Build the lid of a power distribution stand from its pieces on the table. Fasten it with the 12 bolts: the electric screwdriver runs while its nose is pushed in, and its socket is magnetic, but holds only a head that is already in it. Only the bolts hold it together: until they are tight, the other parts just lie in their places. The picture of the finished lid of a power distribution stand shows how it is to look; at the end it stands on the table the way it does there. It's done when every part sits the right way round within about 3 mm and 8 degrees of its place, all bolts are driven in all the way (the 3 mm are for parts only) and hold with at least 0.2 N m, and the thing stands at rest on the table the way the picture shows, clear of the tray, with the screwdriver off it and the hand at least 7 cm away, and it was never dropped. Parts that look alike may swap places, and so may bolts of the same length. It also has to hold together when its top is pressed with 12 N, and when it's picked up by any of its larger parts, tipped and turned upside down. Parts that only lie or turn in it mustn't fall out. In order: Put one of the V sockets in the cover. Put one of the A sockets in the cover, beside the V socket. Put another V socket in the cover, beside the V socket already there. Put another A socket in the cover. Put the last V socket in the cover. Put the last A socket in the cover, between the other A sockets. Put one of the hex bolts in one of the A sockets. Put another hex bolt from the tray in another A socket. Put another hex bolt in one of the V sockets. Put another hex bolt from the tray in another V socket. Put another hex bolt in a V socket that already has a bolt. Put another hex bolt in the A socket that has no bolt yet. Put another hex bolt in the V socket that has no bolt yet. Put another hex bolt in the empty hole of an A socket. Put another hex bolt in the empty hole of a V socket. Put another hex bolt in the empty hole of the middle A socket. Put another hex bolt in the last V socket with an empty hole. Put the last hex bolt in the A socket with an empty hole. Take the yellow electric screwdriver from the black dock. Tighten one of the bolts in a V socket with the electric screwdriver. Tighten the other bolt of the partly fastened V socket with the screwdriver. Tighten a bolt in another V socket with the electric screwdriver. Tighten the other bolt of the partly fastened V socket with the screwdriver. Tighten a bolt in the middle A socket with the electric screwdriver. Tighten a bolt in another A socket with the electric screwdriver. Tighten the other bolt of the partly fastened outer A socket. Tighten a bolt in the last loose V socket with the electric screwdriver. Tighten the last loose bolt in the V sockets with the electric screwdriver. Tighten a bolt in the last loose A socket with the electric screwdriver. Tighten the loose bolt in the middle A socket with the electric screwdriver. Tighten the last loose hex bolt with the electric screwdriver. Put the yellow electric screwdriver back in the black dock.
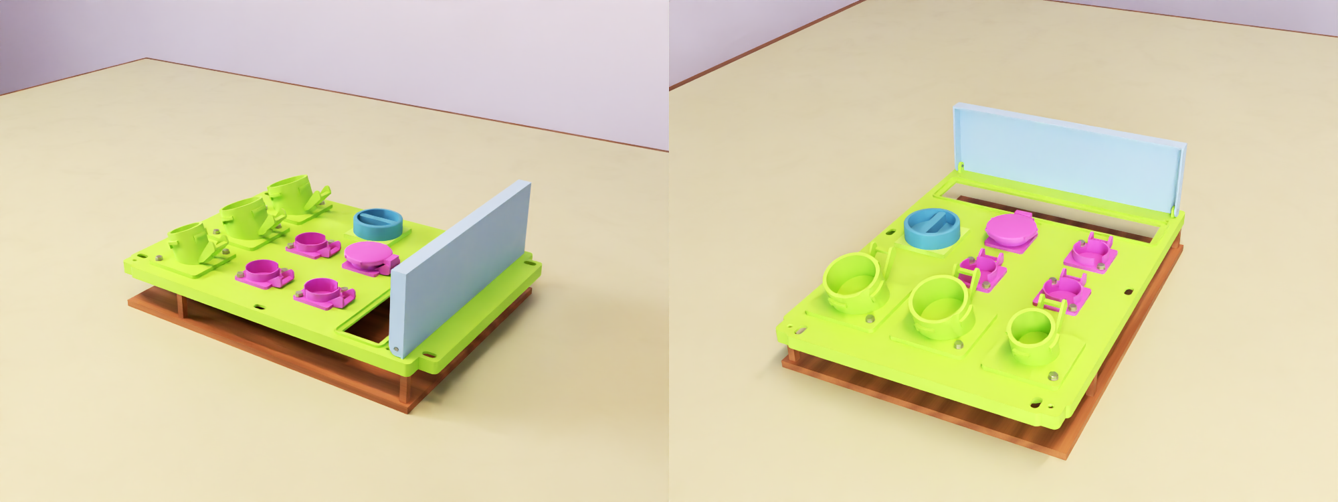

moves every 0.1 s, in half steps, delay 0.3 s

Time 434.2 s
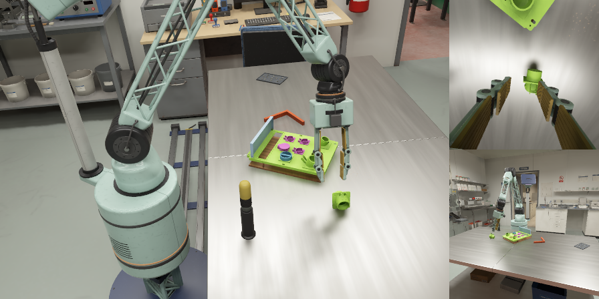C535 R570708501502595469600498501058e498534523

R487474469539500503500
R489478461539502503500
R497484454541502502500
R506494454541500502500
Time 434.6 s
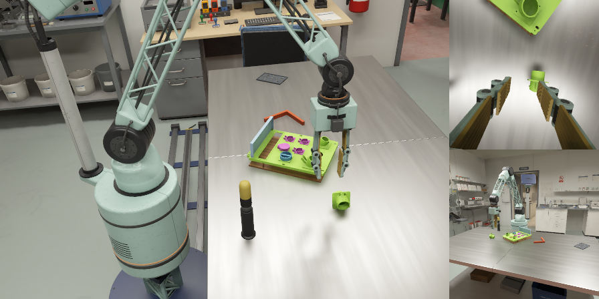C535 R566701496501600494600499501058e489529510

R513504454541500502500
R518512455541500502500
R523516457541500502500
R530522461541500502500
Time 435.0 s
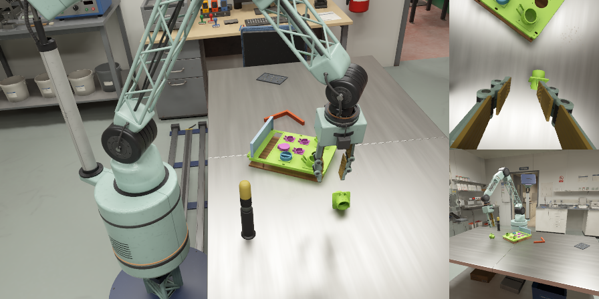C535 R566698487500598521600500500058e488530494

R533526463541500502500
R537530466538502501500
R536534473534502501500
R529534486529502499500
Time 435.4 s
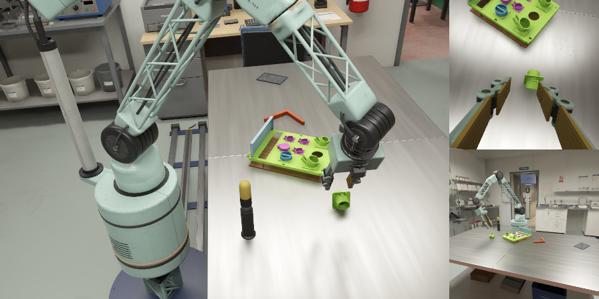C535 R571701479498588547600501501058e498541475

R517534498517502498500
R507528505508502498500
R501516506
hold
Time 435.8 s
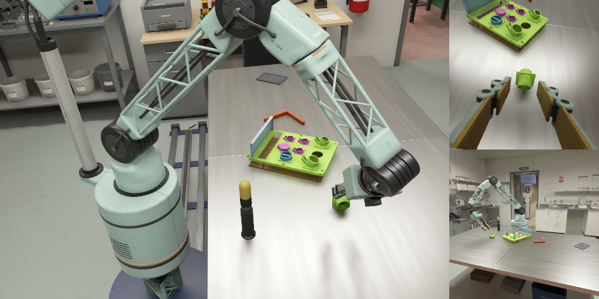C535 R577707474498576565600502501058e510558459

hold
hold
hold
hold
